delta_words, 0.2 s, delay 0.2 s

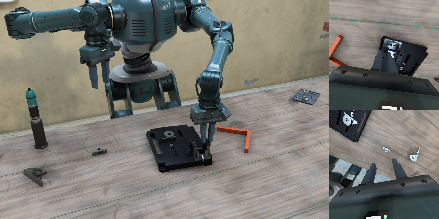R -205 378 937, 0 100 0, -46 -1 -89, 46. L 140 568 900, 0 100 2, -97 0 -25, 13. Base. Camera 655, 0 45 89, 100 0 0

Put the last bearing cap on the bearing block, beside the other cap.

R right 0 L open 15 B500500500
